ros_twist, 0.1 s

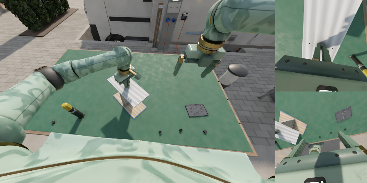R 418 -193 381, 0 0 -100, 1 -100 0, 110. L 450 105 219, 0 0 -100, -74 67 0, 7. Base. Head 5 57. Camera 113 7 676, 54 5 -84, 9 -100 0

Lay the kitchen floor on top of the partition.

right_twist: {linear: {x: 0.000, y: 0.000, z: 0.000}, angular: {x: 0.00, y: 0.00, z: 0.00}}
right_gripper: {position: 0.110}
left_twist: {linear: {x: -0.005, y: -0.001, z: -0.019}, angular: {x: 0.00, y: 0.00, z: 0.00}}
left_gripper: {position: 0.000}
cmd_vel: {linear: {x: 0.000, y: 0.000}, angular: {z: 0.00}}
head: {pan: 0.00, tilt: 0.00}
